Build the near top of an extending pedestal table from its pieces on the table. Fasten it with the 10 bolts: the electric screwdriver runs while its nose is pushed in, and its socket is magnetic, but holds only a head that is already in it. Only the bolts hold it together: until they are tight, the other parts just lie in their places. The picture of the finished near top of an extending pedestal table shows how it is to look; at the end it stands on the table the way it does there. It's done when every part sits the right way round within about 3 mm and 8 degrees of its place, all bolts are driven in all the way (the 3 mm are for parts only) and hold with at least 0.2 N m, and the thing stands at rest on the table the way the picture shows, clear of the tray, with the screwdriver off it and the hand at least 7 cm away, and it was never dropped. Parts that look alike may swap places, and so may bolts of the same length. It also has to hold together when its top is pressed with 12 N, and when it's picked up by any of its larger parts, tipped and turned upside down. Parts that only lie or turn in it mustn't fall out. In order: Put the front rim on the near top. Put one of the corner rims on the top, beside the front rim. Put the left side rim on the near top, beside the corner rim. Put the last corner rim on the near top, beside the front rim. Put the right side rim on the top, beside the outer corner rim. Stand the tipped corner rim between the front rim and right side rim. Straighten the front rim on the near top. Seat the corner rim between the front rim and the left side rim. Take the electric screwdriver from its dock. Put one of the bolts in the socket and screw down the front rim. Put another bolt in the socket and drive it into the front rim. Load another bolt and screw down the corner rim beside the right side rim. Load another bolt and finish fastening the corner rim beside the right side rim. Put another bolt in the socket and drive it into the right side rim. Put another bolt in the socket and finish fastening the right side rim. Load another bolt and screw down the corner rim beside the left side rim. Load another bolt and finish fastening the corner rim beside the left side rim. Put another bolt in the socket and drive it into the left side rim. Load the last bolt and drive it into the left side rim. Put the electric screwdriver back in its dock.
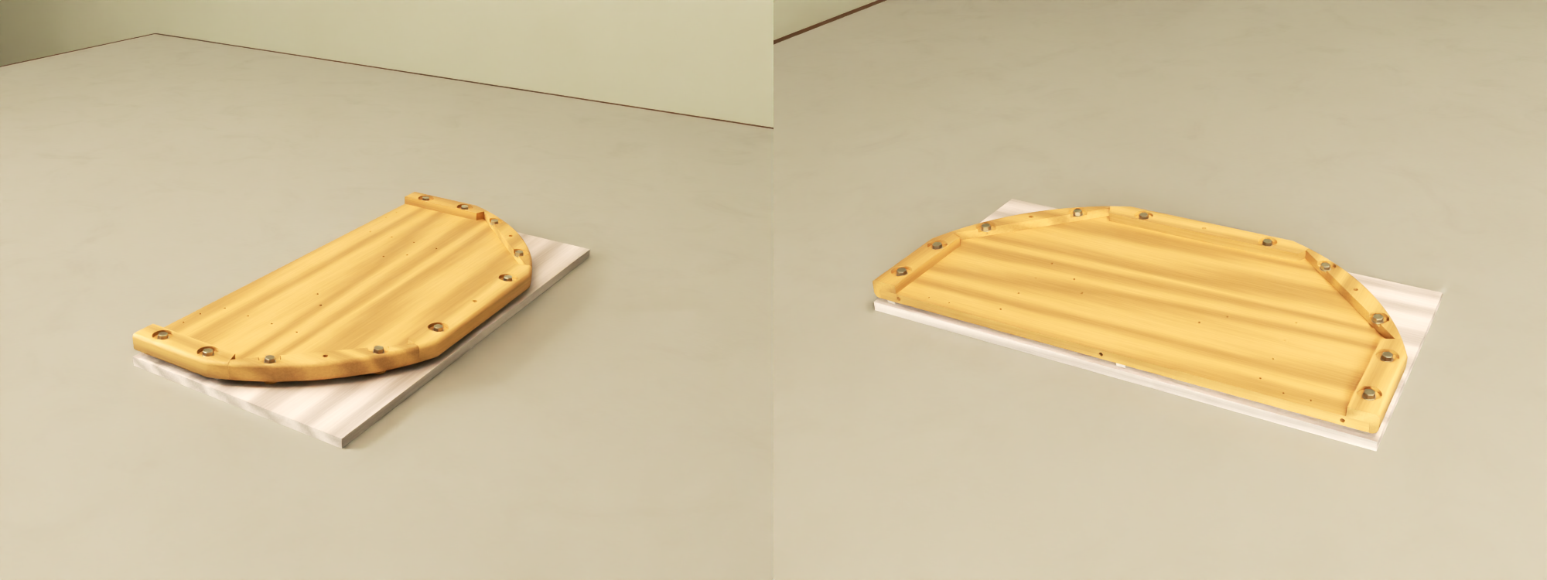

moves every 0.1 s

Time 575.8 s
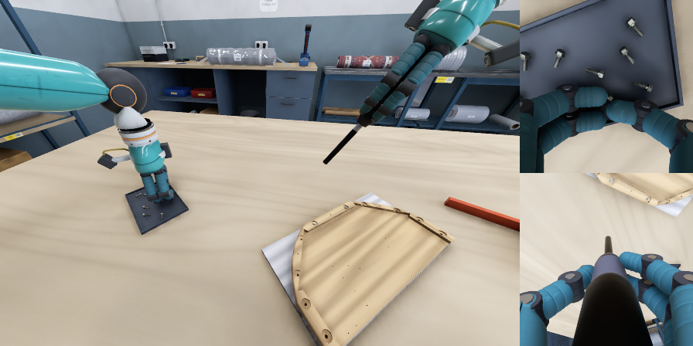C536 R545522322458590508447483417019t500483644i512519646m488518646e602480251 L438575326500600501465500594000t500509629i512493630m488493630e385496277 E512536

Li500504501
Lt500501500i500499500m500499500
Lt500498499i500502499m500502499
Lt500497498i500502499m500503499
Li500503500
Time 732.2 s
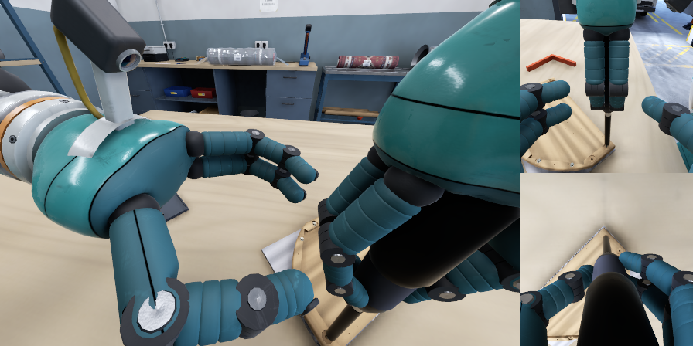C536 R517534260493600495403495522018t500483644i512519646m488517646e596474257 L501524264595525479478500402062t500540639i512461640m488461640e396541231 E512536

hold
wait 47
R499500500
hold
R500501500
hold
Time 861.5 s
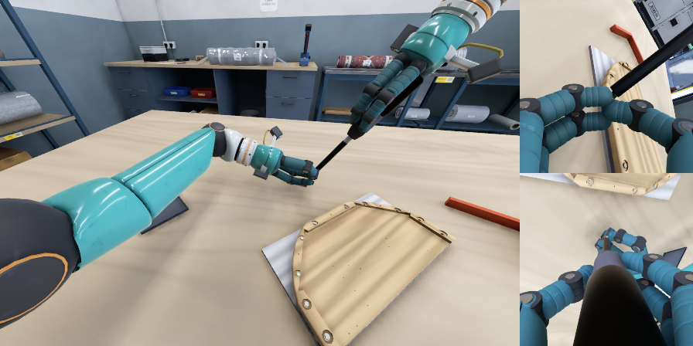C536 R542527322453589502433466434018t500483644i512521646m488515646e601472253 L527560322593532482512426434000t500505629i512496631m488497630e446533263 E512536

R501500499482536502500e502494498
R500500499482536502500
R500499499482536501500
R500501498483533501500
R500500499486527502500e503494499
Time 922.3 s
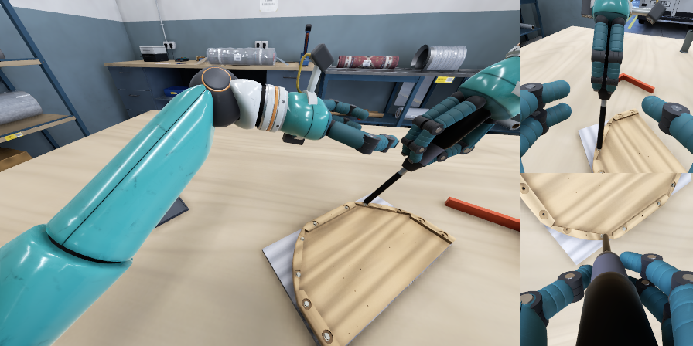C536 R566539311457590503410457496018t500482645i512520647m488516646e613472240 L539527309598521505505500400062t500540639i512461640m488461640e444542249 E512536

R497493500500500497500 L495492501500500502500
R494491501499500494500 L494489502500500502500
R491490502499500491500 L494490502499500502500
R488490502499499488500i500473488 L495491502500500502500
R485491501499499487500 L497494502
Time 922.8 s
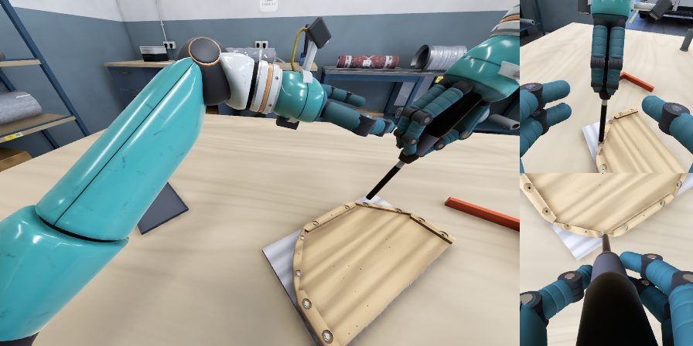C536 R563535312469595502405469496018t500482645i512520647m488516646e610467244 L536522310597524505505500400062t500540639i512461640m488461640e442540252 E512536

R483493500499500486500 L498497501
R483494500499500486500
R484495500499500487500e482487517
R487498500499500489500
R491499501500499493500
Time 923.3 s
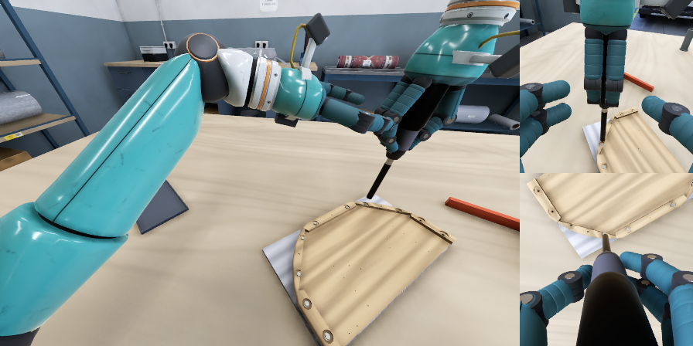C536 R554532312494600500400494496018t500482645i512520647m488516646e601461253 L536521311597525505505500400062t500540639i512461640m488461640e442540253 E512536

R495499500500499496500
hold
R499499500
hold
hold
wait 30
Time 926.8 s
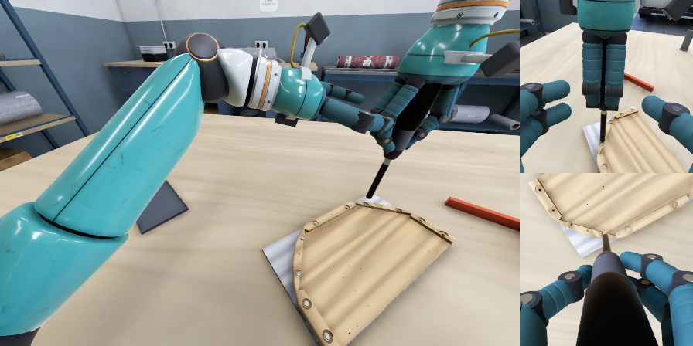C536 R553532312497600500400497496018t500482645i512520647m488516646e600460254 L536521311597525505505500400062t500540639i512461640m488461640e442540253 E512536

L502500500
L507501501500500498500
Rt500529485 L513502501500500496500t500499499m500501499
L519503501500500493500
L524503502500500491500i500501499
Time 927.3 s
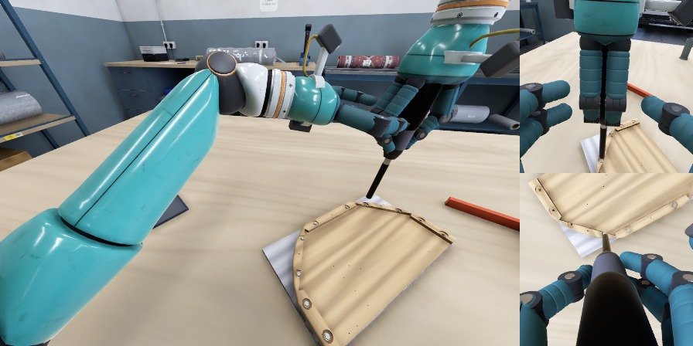C536 R553532312497600500400497496018t500482645i512520647m488516646e600460254 L541522311598519504505500400061t500540638i512461640m488462639e445540252 E512536

L526503501500500491500
L525502501501500492500t500497496i500505493m500505493
L521501501501500492500t500496494
L517500501500499493500t500491492i500505493m500504493
L513500501500499496500i500504496m500504496
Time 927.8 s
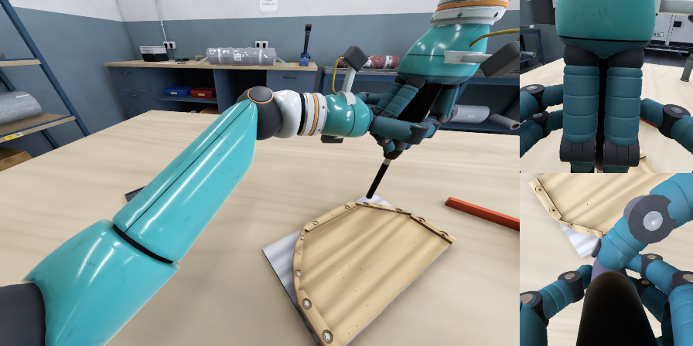C536 R553532312497600500400497496018t500482645i512520647m488516646e600460254 L555522312600502505505500400048t500533631i512467632m488467632e455539249 E512536

L508500501500500498500t500499498i500505498m500504498
L503500500t500502499m500504499
Lt500501500
Lt500498500
L500500500t500497500i500505500m500505500
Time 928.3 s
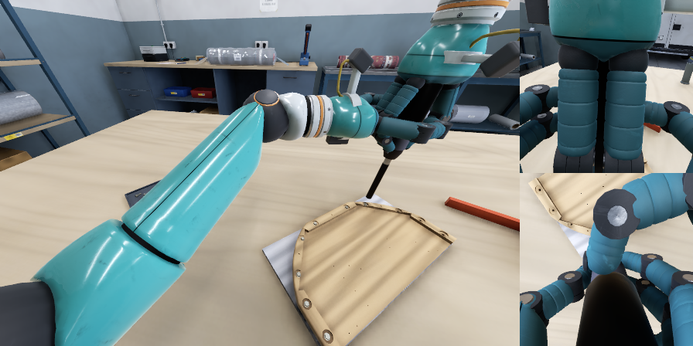C536 R553532312497600500400497496018t500482645i512520647m488516646e600460254 L556522312600501504504500400043t500531630i512471631m488471631e456538249 E512536

Lt500497500i500505500
Lt500494500i500505500m500505500
Li500505500m500505500
Li500505500m500505500
Lt500497500i500501500m500505500
Lt500501499i500501499m500501499
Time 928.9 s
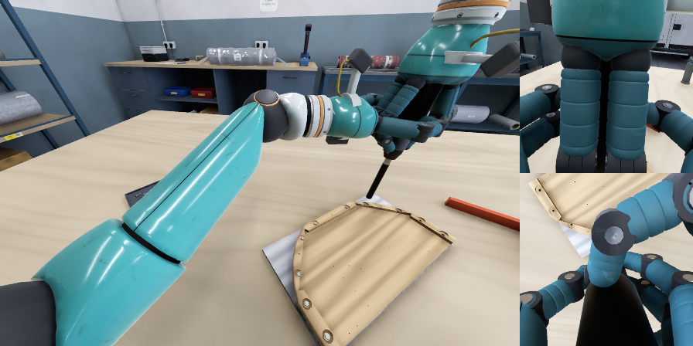C536 R553532312497600500400497496018t500482645i512520647m488516646e600460254 L556522312600501504504500400031t500526630i512478631m488478631e456538249 E512536

Lt500496498i500505498m500504498
Lt500492496i500509496m500507496
Lt500489495i500510496m500509496
Lt500491496
Lt500490496i500511496m500510497
Lt500490496m500510496
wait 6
Rt500520491i500482493m500484494
R500499501t500505499i500495499m500496499
R500498501t500499500i500501500m500501500
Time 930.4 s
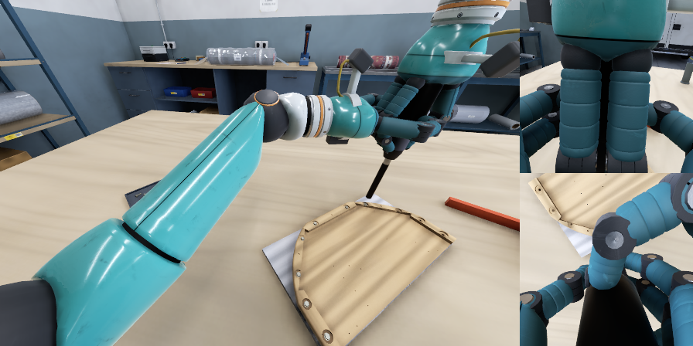C536 R553532312497600500400497496019t500482645i512520647m488516646e600460254 L556522312600501504504500400027t500524629i512479630m488480630e456538249 E512536

Rt500498500i500502500m500502500
R501498499t500497499i500503499m500503499
R500499498t500495499i500504499m500506499
R500500498t500495500i500504499m500506500
R500502499i500502500
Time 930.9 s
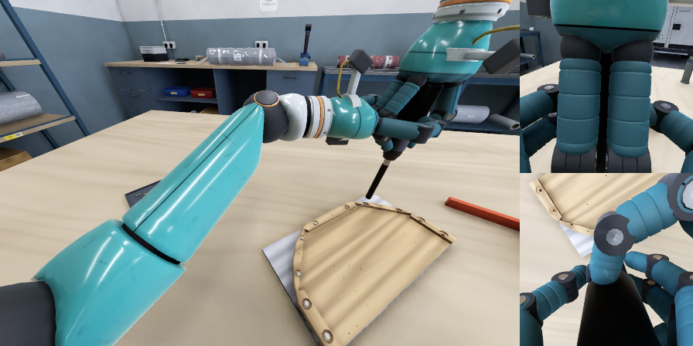C536 R553532312497600500400497496030t500476645i512525646m488522646e600460254 L556523312600501504504500400027t500524629i512480630m488480630e456538249 E512536

Ri500499500
R500502500i500499500
R500502500t500505500i500501500m500495500
Rt500503500i500499500m500499500
Rt500509497i500493498m500493498
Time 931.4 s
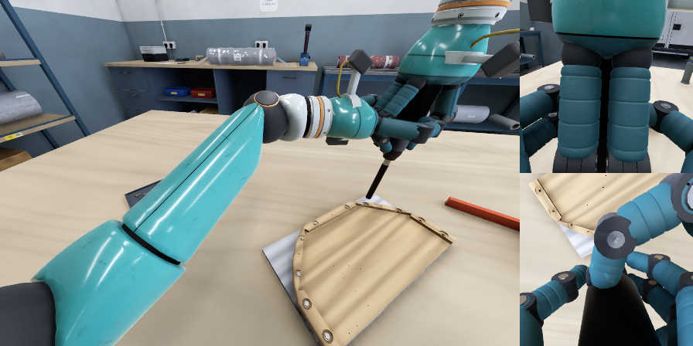C536 R553532312497600500400497496029t500478645i512525646m488522646e600460254 L556523312600501504504500400027t500524629i512480630m488480630e456538249 E512536

Rt500517493i500483495m500486495
Rt500527486i500476491m500478491
hold
Rt500527487i500477491m500480492
Rt500526487i500477491
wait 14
Ri500476491
hold
hold
hold
hold
hold
hold
hold
hold
hold
hold
hold
Ri500476490
hold
hold
hold
hold
hold
hold
hold
hold
R500500499t500520491i500482493m500485494
R500499499t500507497i500494498m500495498
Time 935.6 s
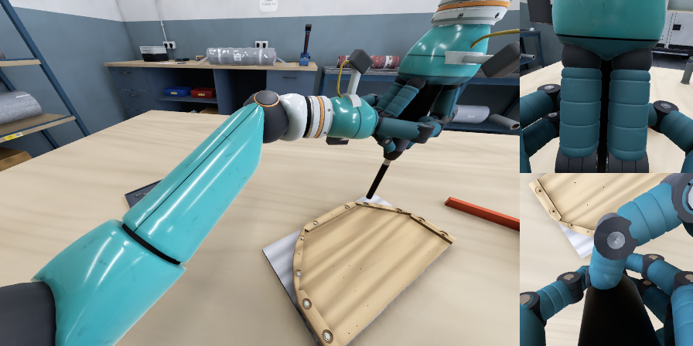C536 R553532312497600500400497496019t500482643i512520646m488516645e600460254 L556522312600501504504500400027t500524629i512480630m488480630e456538249 E512536

R500499500t500499500i500501500m500501500
R500499499t500498500i500502500m500502500
R500499498t500497500i500503500m500503500
Rt500497500i500503500m500503500
R500500498t500499500i500501500m500501500
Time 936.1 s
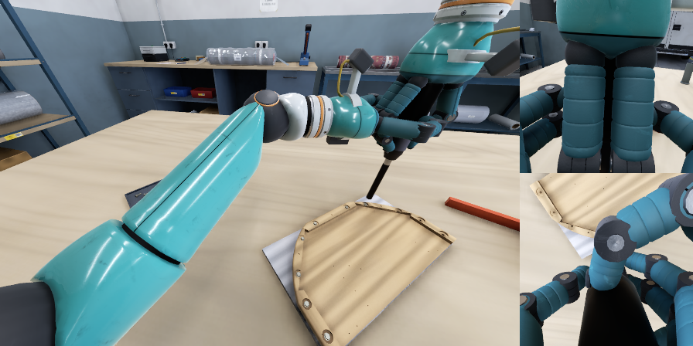C536 R553532312497600500400497496026t500479643i512523646m488520645e600460254 L556522312600501504504500400027t500524629i512480630m488480630e456538249 E512536

R500501499
R500502500t500502500i500499500
R500502500
R500502500t500501500m500499500
Rt500500502i500497501m500503501
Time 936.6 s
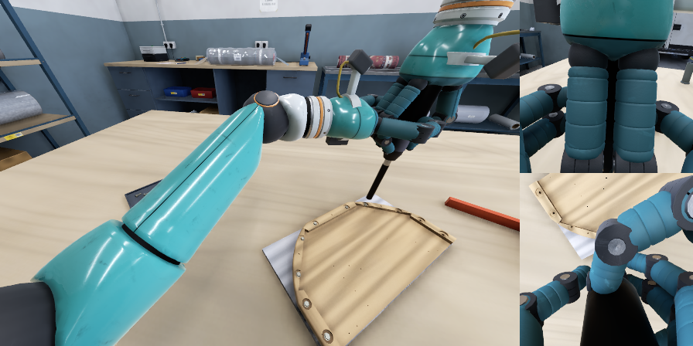C536 R553533311497600500400497496025t500479644i512523646m488521645e600460253 L556523312600501504504500400027t500524629i512480630m488480630e456538249 E512536

Rt500501502i500491501
Ri500496500
Rt500504501i500501500 Lt500489495
Rt500506498i500495498m500496499
Rt500517492i500484494m500486496
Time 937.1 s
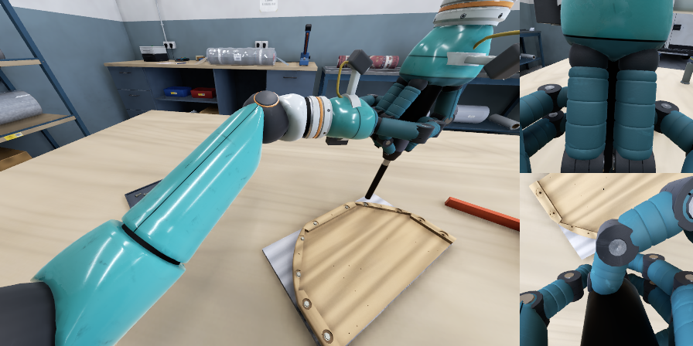C536 R553533311497600500400497496023t500482645i512521647m488522646e600460253 L556523312600501504504500400027t500524629i512480630m488480630e456538249 E512536

Rt500526486i500474490m500478492
Rt500528484i500473488m500477491
Rt500529484i500473488
hold
hold
hold
hold
hold
hold
hold
Lm500509497
hold
hold
hold
hold
hold
hold
hold
hold
hold
Lm500509496
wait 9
Lt500492497i500507497m500507498
Lt500498499i500502499m500502499
Lt500501500i500499500m500499500
Lt500502500i500498500m500498500
Lt500503500i500497500m500497500
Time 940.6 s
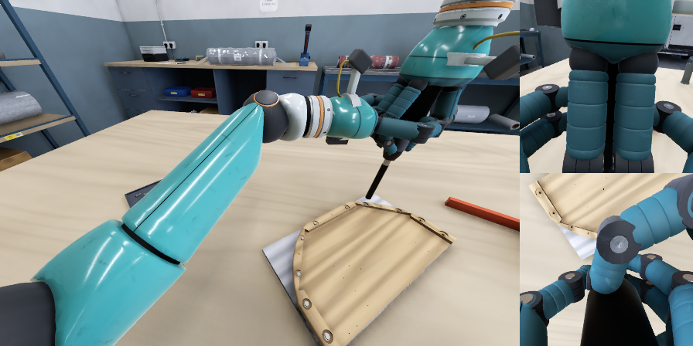C536 R553533311497600500400497496019t500483644i512519646m488519645e600461253 L556522312600501504504500400031t500526629i512478631m488478630e456538249 E512536

Lt500504501i500495500m500495500
L500501500500500500500t500510503i500489501m500488501
Lt500507501m500490501
Lm500493501
hold
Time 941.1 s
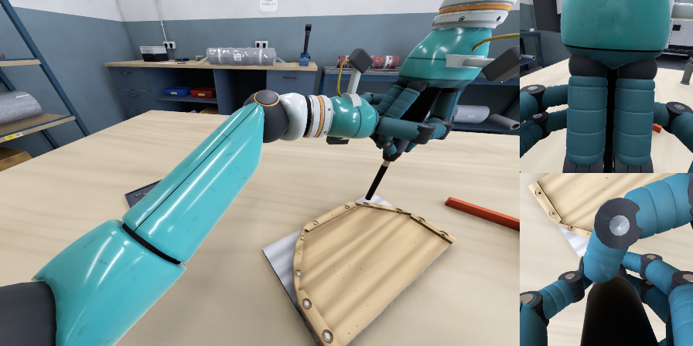C536 R553533311497600499400497496019t500483644i512519646m488519645e600461254 L556522312600501504504500400050t500535631i512467632m488467631e456538249 E512536

L498500500t500502504i500495507m500495507
L494500500500500502500t500504507
L488500500500500504500t500502505i500496506
R500499500 L480499499500500507500t500504505i500498503m500498503
L474498498500500510500t500502503
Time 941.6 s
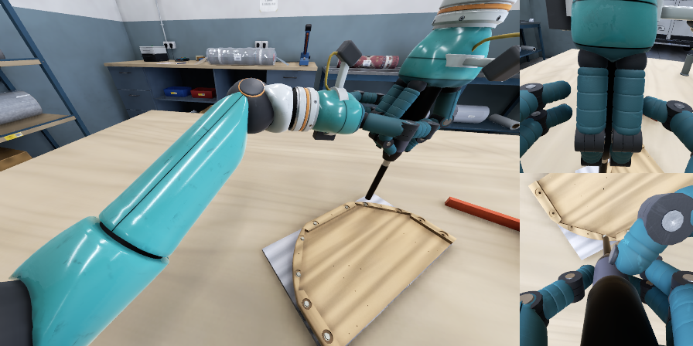C536 R553533311497600500400497496019t500483644i512519646m488519645e600461253 L549522312599509505505500400060t500539638i512462639m488462639e452539250 E512536

L473497498499500510500
L476497498499500508500
L483498499500500506500
L490500500500501504500
L496500500
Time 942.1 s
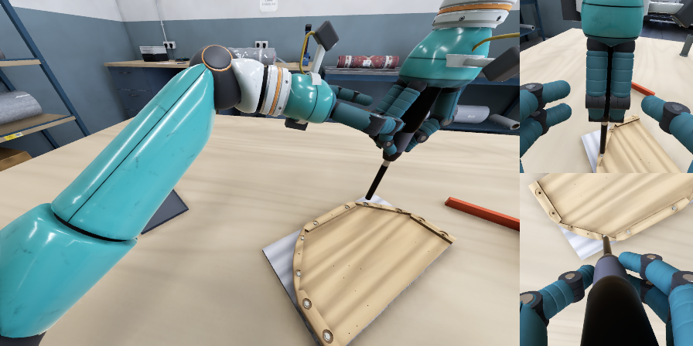C536 R553533311497600500400497496019t500483644i512519646m488519645e600461253 L539522311598521504504500400062t500540639i512461640m488461639e444540253 E512536

L499500500500500500500
hold
hold
L500499500
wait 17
Rm500478491
hold
hold
hold
hold
hold
hold
hold
hold
hold
R500497500 L498501500502500501500t500500499
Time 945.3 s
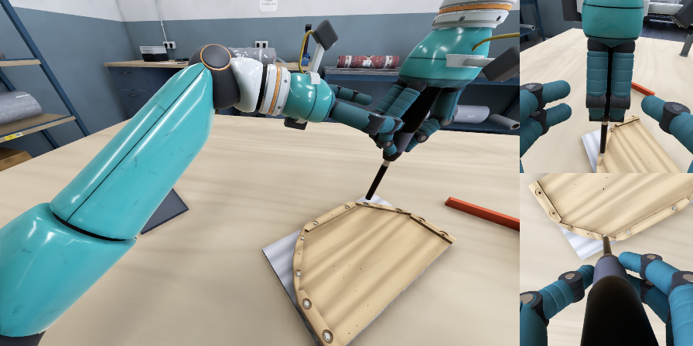C536 R553533311497600500400497496019t500483644i512519646m488519645e600461253 L539521311598521504505500400062t500540639i512461640m488461639e443540253 E512536

R500492500 L492503500505501503500
R499488502501495503500 L483506501511503506500t500498497i500501500m500501500
R497485506502484508500 L472508503519506511500t500493498i500505500m500505500e477497509
R495485509504476511500 L464510504525509514500t500487496i500510498m500510498
R494486511506472513500 L460512505528511516500t500480494i500516496m500516496
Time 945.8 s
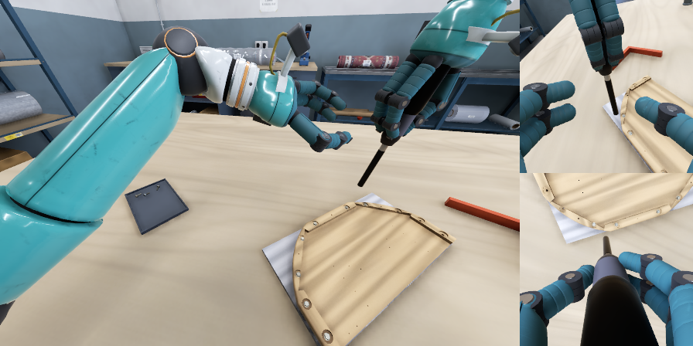C536 R551526315484599502406485469019t500483644i512519646m488519645e602460252 L525526313593537504491533406046t500531636i512467639m488467639e433539256 E512536

R493489511508471514500e505507496 L458515506528513517500t500483494i500514496m500515496
R493489512510471514500 L457514507528515517500t500485494i500513496m500513496
R494489512511472513500 L458513506527517516500t500496498i500505498m500505498
R494491510511474511500 L459514506525518516500t500515501i500492495m500492495
R495492508510479509500 L460513506524519517500t500504500i500501496m500501496
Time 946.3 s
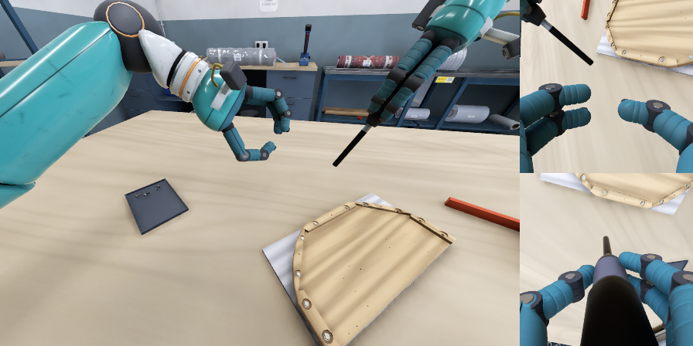C536 R548521320461592505436477427019t500483644i512519646m488519645e604466251 L504534316580560504455564437022t500518630i512479634m488479634e413532264 E512536

R497493505508486507500 L461513505524521517500t500509500i500494497m500494497
R499496502505493504500 L461514505522523516500t500502499i500499499m500499499
R500498501502497501500 L459516505520524516500
R500499500 L458518505519525517500t500499500i500501500m500501500
L459518506518526516500t500498500
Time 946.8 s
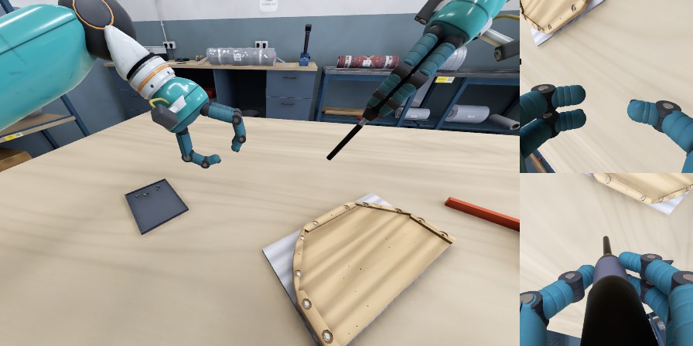C536 R547520322454589506449479417019t500483644i512519646m488519645e604468250 L478544320557582503418557499033t500525630i512476631m488476631e397521267 E512536

L459517506516527516500i500501499e482484502
L458516505515528516500t500493497i500505498m500505498
L459515505513529516500t500489495i500509496m500509496
L459515506511530516500t500484492i500513495m500513494
L459514507510530516500t500488494
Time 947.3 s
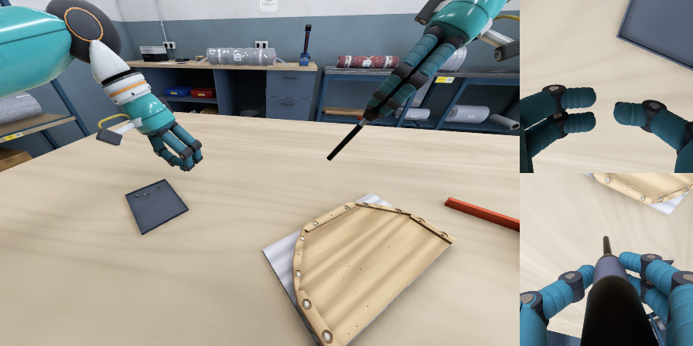C536 R547520322454589506449479417019t500483644i512519646m488519645e604468250 L455553323531595501421525557009t500512624i512486627m488486627e388512269 E512536

L458515508508531516500t500489495i500510496m500510496
L458516507506532516500t500495500i500506499m500506499
L458516507504532515500t500495500i500507499m500506500
L463517506503528514500t500497502i500504501m500504501
L474519504502520510500t500509507i500494506m500494506
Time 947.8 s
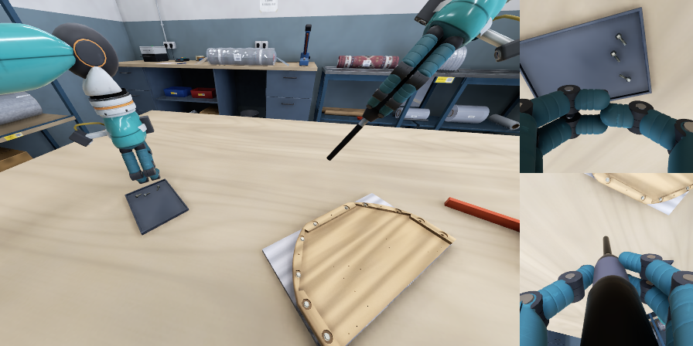C536 R547520322454589506449479417019t500483644i512519646m488519645e604468250 L434561327506600500458502591000t500504623i512494625m488494625e382504270 E512536

L485518502500512506500
L494514500500506503500t500509505
L500509500
L501505499
Lm500499500
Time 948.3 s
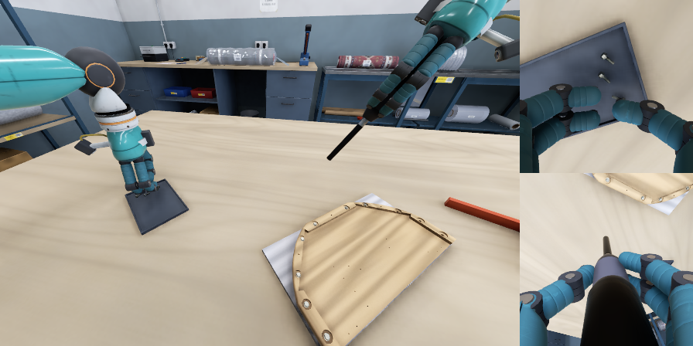C536 R547520322454589506449479417019t500483644i512519646m488519645e604468250 L430568327500600500469500595009t500514629i512488631m488488631e383505269 E512536

hold
hold
hold
hold
hold
Rt500528485
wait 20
L499500500t500499500m500501500
L495504497
L491508495i500501500m500501500
L489512494t500498499i500502499m500501499
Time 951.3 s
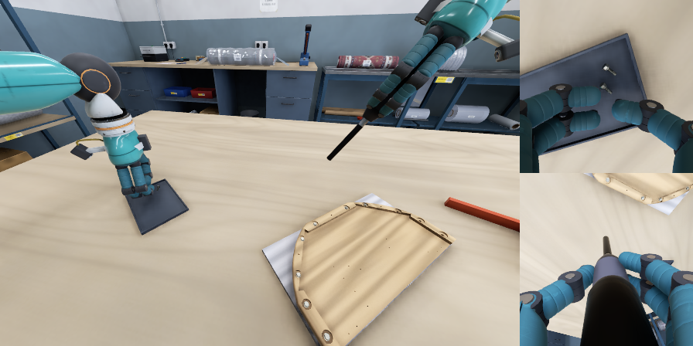C536 R547520322454589506449479417019t500483644i512519646m488519645e604468250 L427571326500600500468500595008t500513629i512488631m488488630e381505268 E512536

L490513494t500499500i500501500m500501500
L494512496
L498509499
L500505500
hold
hold
